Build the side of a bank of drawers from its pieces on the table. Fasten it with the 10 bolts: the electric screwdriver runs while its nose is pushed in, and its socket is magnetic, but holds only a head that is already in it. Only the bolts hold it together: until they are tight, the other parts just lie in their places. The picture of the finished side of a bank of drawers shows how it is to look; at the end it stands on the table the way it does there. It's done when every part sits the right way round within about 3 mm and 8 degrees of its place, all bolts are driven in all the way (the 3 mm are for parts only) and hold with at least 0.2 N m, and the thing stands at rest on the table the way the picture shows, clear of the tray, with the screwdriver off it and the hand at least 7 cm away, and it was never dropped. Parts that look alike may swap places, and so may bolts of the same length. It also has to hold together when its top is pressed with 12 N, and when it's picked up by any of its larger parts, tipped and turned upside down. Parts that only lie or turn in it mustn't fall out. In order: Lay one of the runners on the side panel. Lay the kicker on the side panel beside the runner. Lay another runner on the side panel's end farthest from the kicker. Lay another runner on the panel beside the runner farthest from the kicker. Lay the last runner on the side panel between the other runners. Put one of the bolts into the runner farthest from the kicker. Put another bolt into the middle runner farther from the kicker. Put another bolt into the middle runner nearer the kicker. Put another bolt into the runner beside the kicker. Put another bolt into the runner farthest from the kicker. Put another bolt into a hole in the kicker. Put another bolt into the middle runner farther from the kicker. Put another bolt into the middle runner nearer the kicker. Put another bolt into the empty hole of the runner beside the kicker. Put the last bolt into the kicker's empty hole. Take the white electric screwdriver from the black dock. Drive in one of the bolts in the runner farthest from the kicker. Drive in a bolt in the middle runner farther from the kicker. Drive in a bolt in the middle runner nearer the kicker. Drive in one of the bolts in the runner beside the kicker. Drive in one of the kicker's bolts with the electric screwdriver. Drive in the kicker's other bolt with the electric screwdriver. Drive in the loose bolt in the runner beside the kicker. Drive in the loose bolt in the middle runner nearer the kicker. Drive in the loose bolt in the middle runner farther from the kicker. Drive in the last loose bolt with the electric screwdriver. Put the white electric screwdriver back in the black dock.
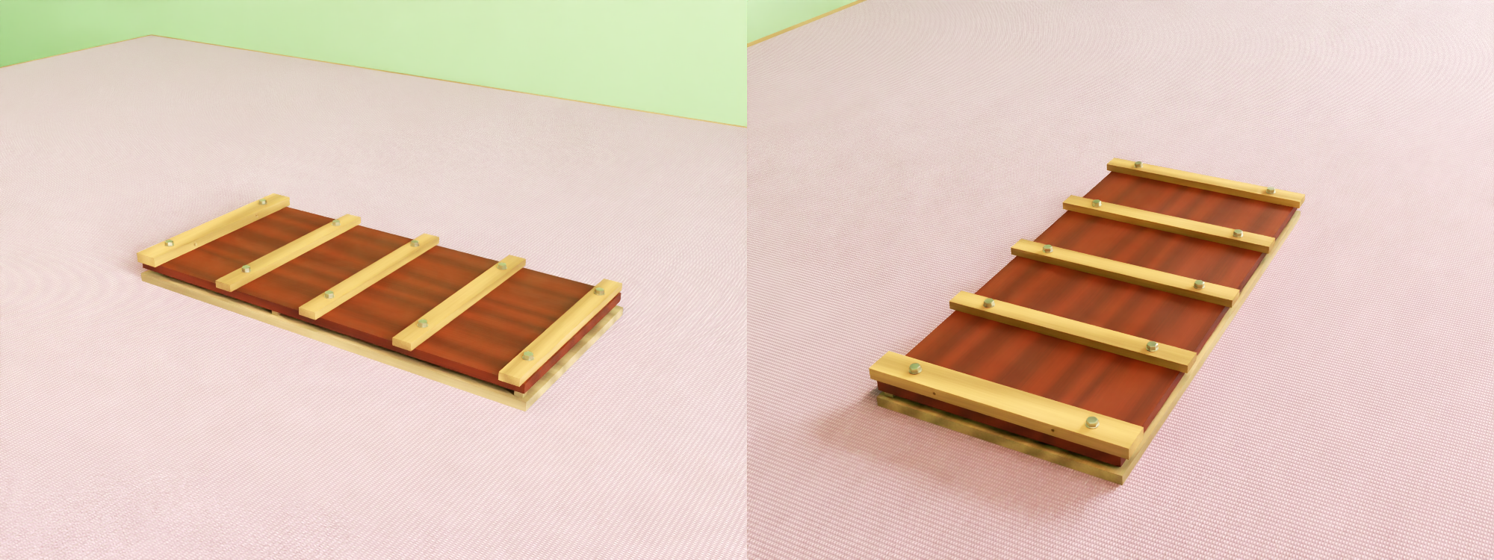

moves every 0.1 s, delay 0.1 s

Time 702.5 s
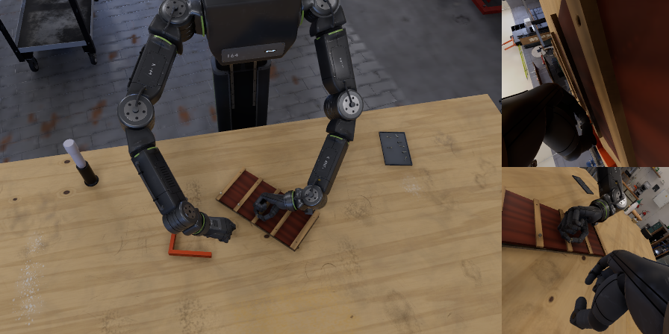C557 R476784372501600500598499519012t514522590i514556592m505536562r492534555l482533550e422711425 L503797394430546445559493420000t515468590i516457592m505464559r491466552l482466547e569738459

hold
hold
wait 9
B500499501
B499498502
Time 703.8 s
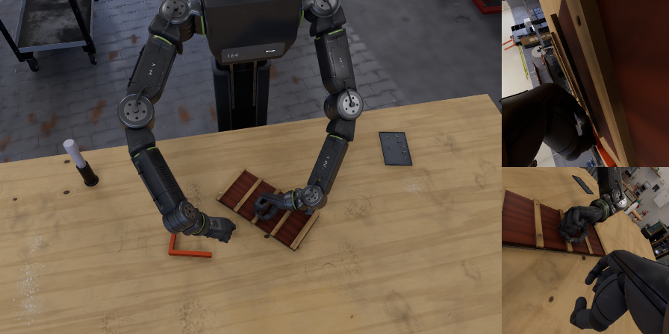C557 R476784372501600500598499519012t514522590i514556592m505536562r492534555l482533550e422711425 L503797394430546445559493420000t515468590i516457592m505464559r491466552l482466547e569738459

hold
hold
Lt500498499
hold
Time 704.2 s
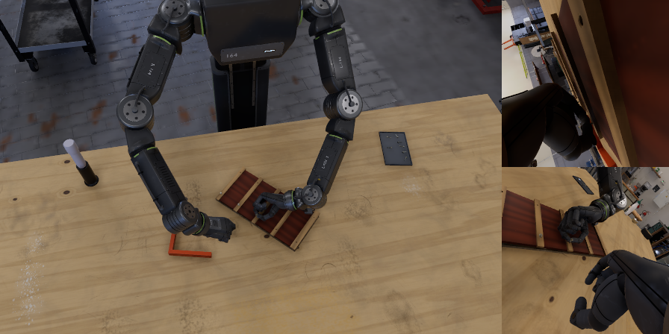C557 R475784373501600500598499519012t514522590i514556592m505536562r492534555l482533550e422711425 L502797394430546445559493420000t515468590i516457592m505464559r491466552l482466547e568738459

hold
hold
hold
hold
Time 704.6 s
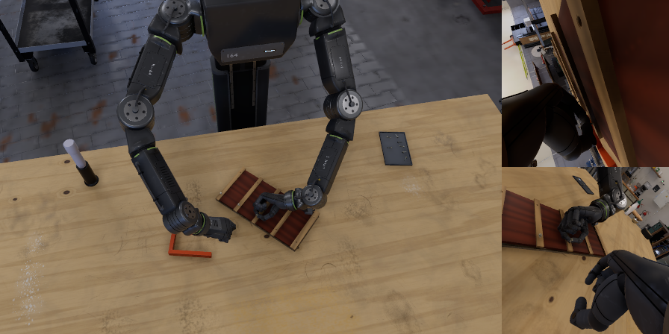C557 R476784372501600500598499519012t514522590i514556592m505536562r492534555l482533550e422711425 L503797394430546445559493420000t515468590i516457592m505464559r491466552l482466547e568738459

hold
hold
hold
hold
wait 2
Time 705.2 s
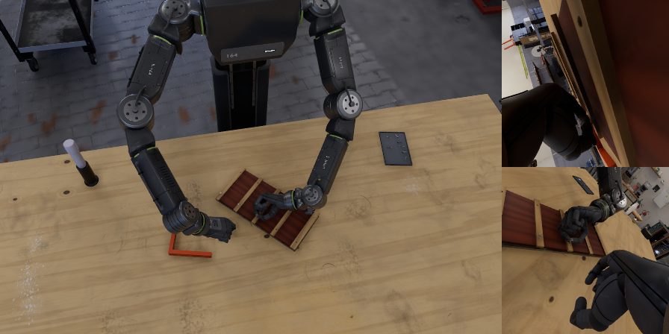C557 R475784372501600500598499519012t514522590i514556592m505536562r492534555l482533550e422711425 L503797394430546445559493420000t515468590i516457592m505464559r491466552l482466547e568738459

hold
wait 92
Lt499499499
Lt500499500i500501500
Lt500501500i500499500
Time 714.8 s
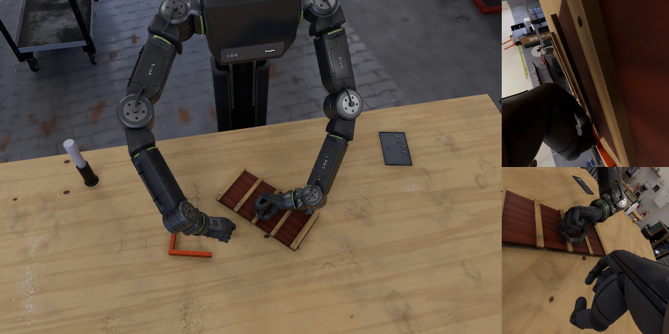C557 R475784372501600500598499519012t514522590i514556592m505536562r492534555l482533550e422711425 L503797394430546445559493420000t515468590i516457592m505464559r491466552l482466547e568738459

Lt501502500i500498500
Lt500503500i499497500
Lt500506500i499492500m500500501r500500501l500500501
Lt500504500m500500502r500500502l500501502
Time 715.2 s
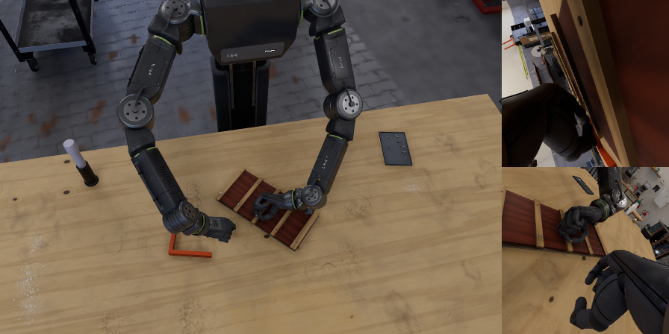C557 R475784372501600500598499519012t514522590i514556592m505536562r492534555l482533550e422711425 L503797394430546445559493420000t515469590i516455592m505464559r491466553l482466547e568738459

Lt500502500m500500503
Lr500501502
Ll500500501
hold
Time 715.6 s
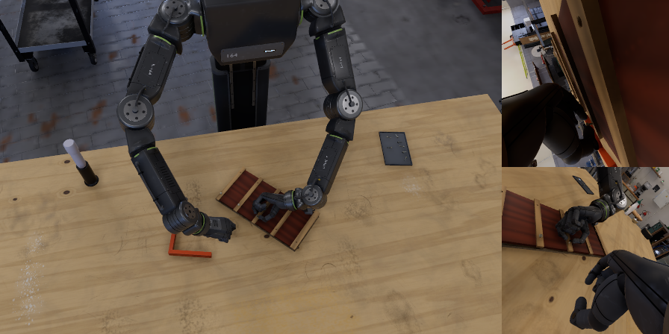C557 R475784372501600500598499519012t514522590i514556592m505536562r492534555l482533550e422711425 L503797394430546445559493420005t515473590i515448592m505464562r491466555l482467549e568738459

hold
hold
hold
hold
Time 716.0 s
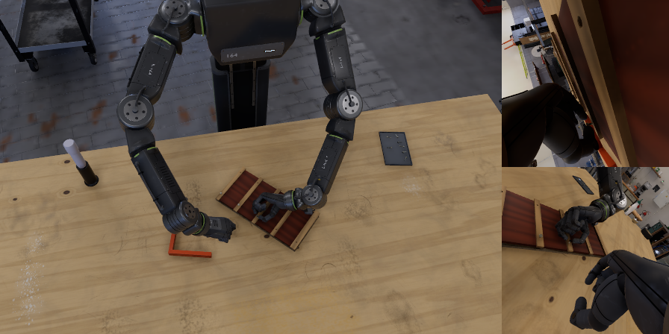C557 R475784372501600500598499519012t514522590i514556592m505536562r492534555l482533550e422711425 L503797394430546445559493420005t515473590i515448592m505464562r491467555l482467550e568738459

hold
hold
hold
hold
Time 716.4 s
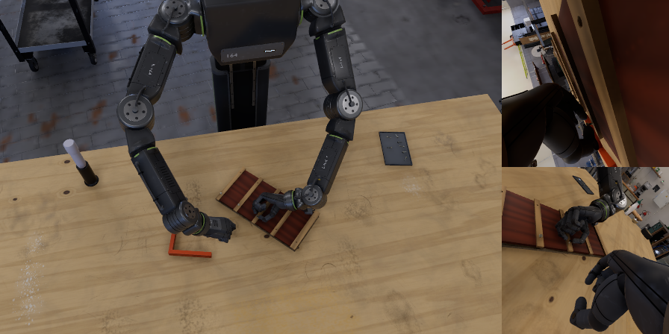C557 R475784372501600500598499519012t514522590i514556592m505536562r492534555l482533550e422711425 L503797394430546445559493420005t515473590i515448592m505464562r491467555l482467550e568738459

hold
hold
hold
hold
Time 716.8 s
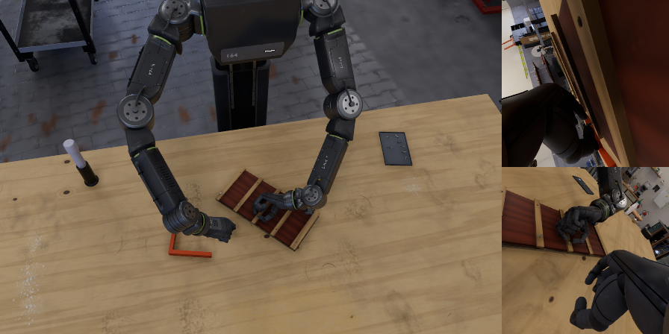C557 R475784372501600500598499519012t514522590i514556592m505536562r492534555l482533550e422711425 L503797394430546445559493420005t515473590i515448592m505464562r491467555l482467550e568738459

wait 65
R500496501 L500496501
R500489501e503492499 L500489501e497490499
R500482502e503484499 L501482502e497482499
R501478502e504479499 L501478502e496477499
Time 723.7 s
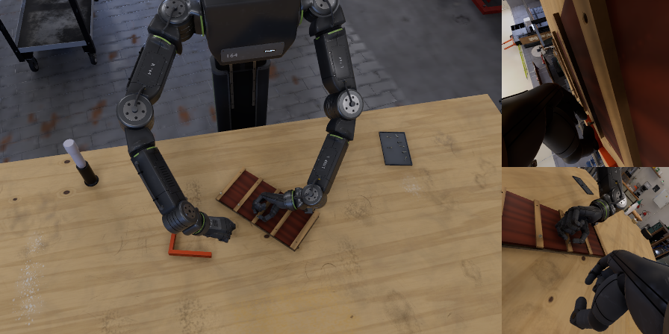C557 R475783372501600500598499519012t514522590i514556592m505536562r492534555l482533550e422710425 L502796394430546445559493420005t515473590i515448592m505464562r491467555l482467550e569737459

R501482502 L500482502e496481499
L500489502
R500496501
hold
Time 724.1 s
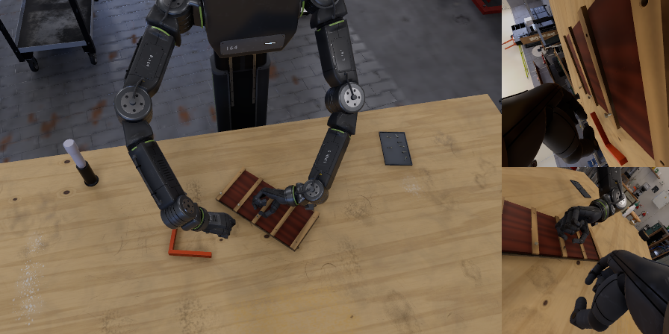C557 R476777372501600500598499519012t514522590i514556592m505536562r492534555l482533550e422703425 L502789394430546445559493420005t515473590i515448592m505464562r491467555l482467550e568730459

hold
hold
hold
hold
hold
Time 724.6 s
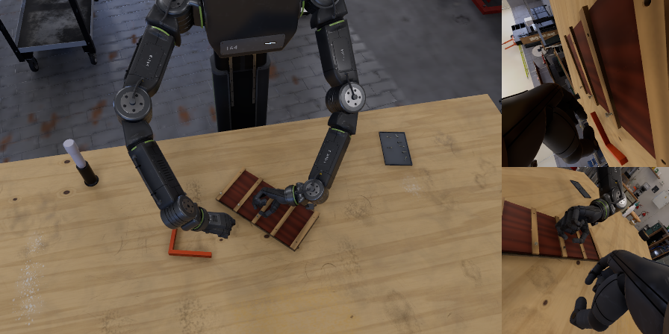C557 R475777372501600500598499519012t514522590i514556592m505536562r492534555l482533550e422703425 L503789394430546445559493420005t515473590i515448592m505464562r491467555l482467550e569730459

hold
L500499501
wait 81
L503499503501499500500
L508499506503497500500
L515500510505494501500
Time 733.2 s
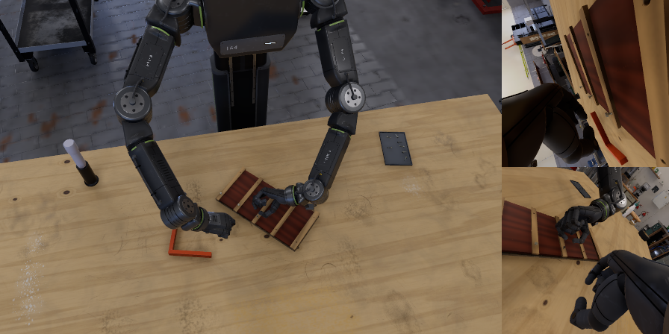C557 R475777372501600500598499519012t514522590i514556592m505536562r492534555l482533550e422703425 L503789394431546445559493420005t515473590i515448592m505464562r491467555l482467550e569730459

L523500515508491502500
L530499519511488502500
L535498522513486503500
L537498524514485503500
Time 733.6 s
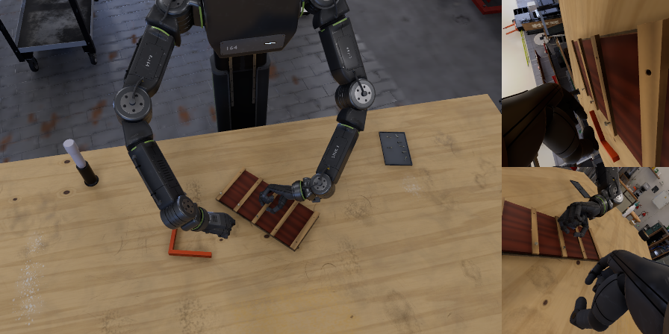C557 R475777372501600500598499519012t514522590i514556592m505536562r492534555l482533550e422703425 L510790398436550442567501426005t515473590i515448592m505464562r491467555l482467550e579731465

L539499524514484503500
L540500523515484503500
L540501523515485503500
L539501523515485503500
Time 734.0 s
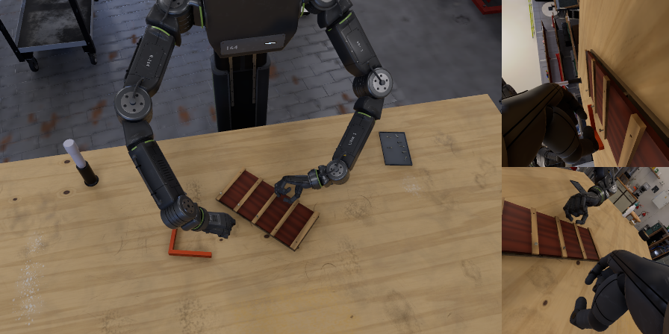C557 R476777372501600500598499519012t514522590i514556592m505536562r492534555l482533550e422703425 L524790406446559440580515443005t515473590i515448592m505464562r491467555l482467550e593730476

L538502524515484503500
L538501524514484503500
L538500524514484503500
L539500523514485502500
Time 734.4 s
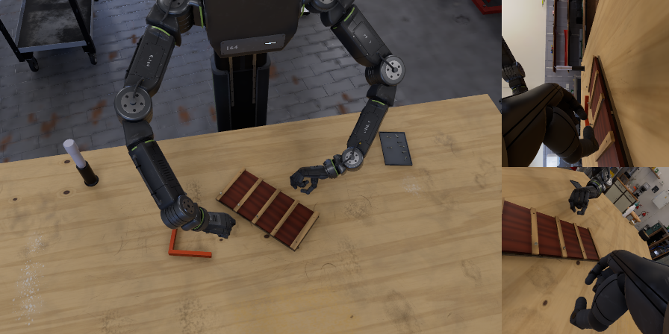C557 R476777372501600500598499519012t514522590i514556592m505536562r492534555l482533550e422703425 L538791415456568442589527464005t515473590i515448592m505464562r491467555l482467550e603727487

L538500522515485502500
L537500522515485503500
L538500522515484503500
L538501523514484503500
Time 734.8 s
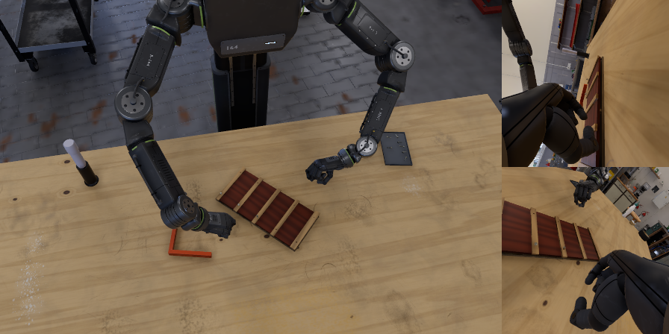C557 R476777372501600500598499519012t514522590i514556592m505536562r492534555l482533550e422703425 L552791423464578448593534487005t515473590i515448592m505464562r491467555l482467550e611722497

L538501522514484502500
L538501522515484502500
L538501522515484502500
L538501522515484502500
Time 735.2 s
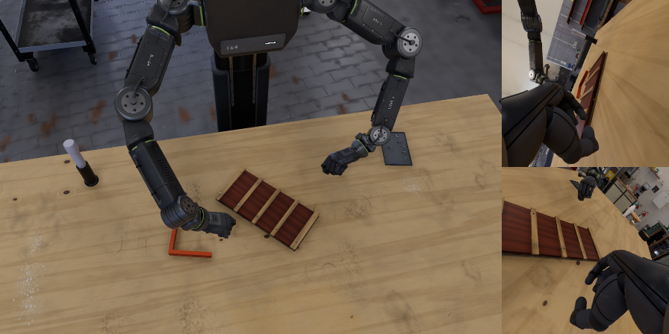C557 R476777373501600500598499519012t514522590i514556592m505536562r492534555l482533550e422703425 L567792431472585456592537513005t515473590i515448592m505464562r491467555l482467550e616716505

L539501522514484502500
L540501523515485503500
L540501523515484503500
L539500523515484502500
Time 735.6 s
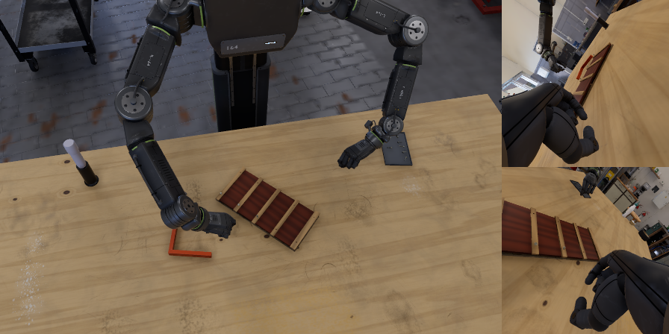C557 R476777372500600500598499519012t514522590i514556592m505536562r492534555l482533550e422703425 L581792439476592468586535537005t515473590i515448592m505464562r491467555l482467550e620709512

L539500522515484502500
L539500521514484502500
L539500521514484502500
L538500521515484502500
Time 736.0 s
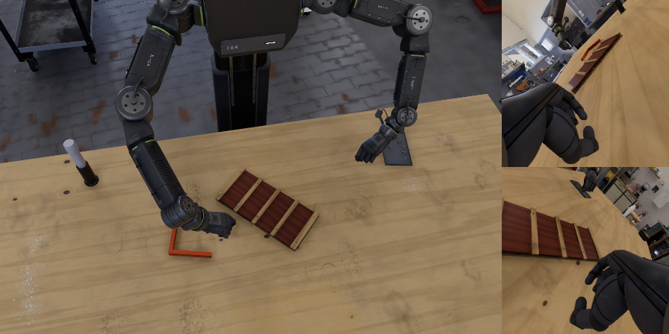C557 R476777372500600500598500519012t514522590i514556592m505536562r492534555l482533550e422703425 L595793447479596481575529560005t515473590i515448592m505464562r491467555l482467550e622703516

L539500522515485502500
L539501522515485502500
L540501522515484502500
L539502522514484502500
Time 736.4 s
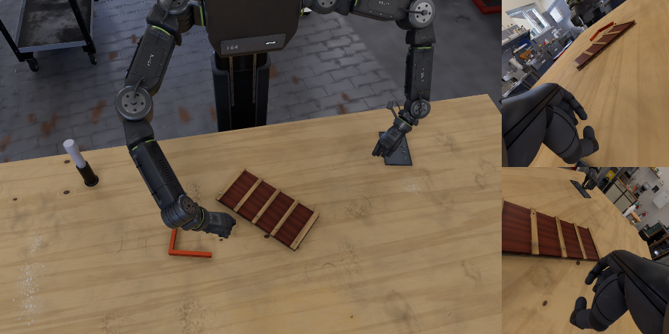C557 R476777372500600500598500519012t514522590i514556592m505536562r492534555l482533550e422703425 L610793455478597494561518577005t515473590i515448592m505464562r491467555l482467550e623699519

L536502521514485502500
L531502519512487501500
L525501515510490501500
L518500511507493500500
